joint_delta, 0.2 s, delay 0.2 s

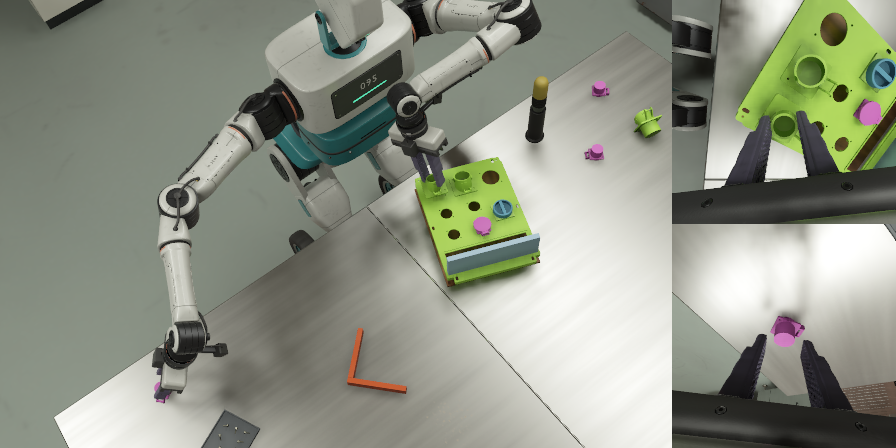R joints 111 71 -123 50 -106 90 -78, 361 -775 56, -27 -42 -87, 82 -57 2, 44. L joints 117 13 -98 118 -81 83 32, 352 18 92, 25 7 -97, 91 32 26, 32. Torso joints 204. Base. Camera 1211 -631 1663, -49 21 -85, 58 80 -14

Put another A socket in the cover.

R501501500501499500501500 L493521496528479482514488 B500500500
